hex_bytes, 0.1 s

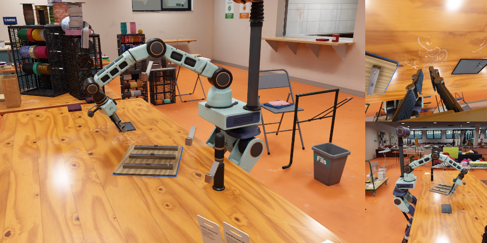R -325 547 1569, 38 86 33, -65 0 76, 20. Base. Camera 620, -1 31 95, 100 2 0

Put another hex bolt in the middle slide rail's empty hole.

7B688483378C7A7752DA6800800800
